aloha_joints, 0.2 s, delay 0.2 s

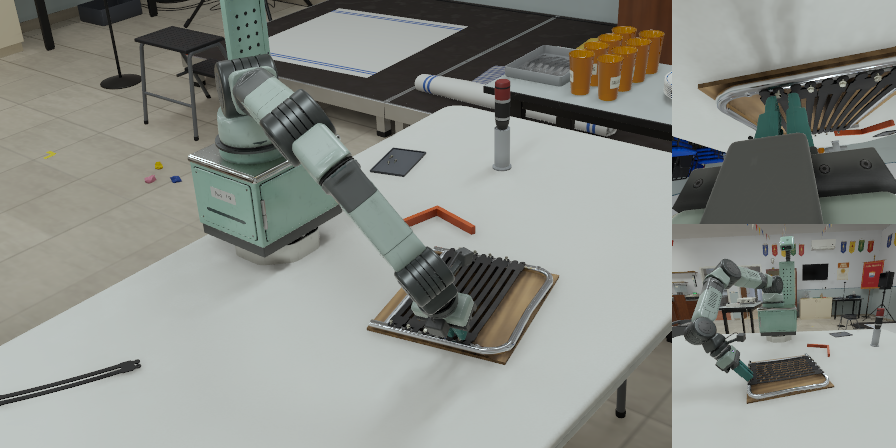R joints 32 78 29 62 1 62 57, 555 -91 46, -13 56 -82, -97 -22 0, 11. Camera 1361 -1194 1006, -62 63 -47, 74 67 -8
[0.552, 1.366, 0.503, 1.081, 0.012, 1.083, 0.992, 0.12]

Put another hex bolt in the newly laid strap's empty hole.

[0.469, 1.158, 0.467, 1.486, 0.010, 0.759, 1.106, 0.16]
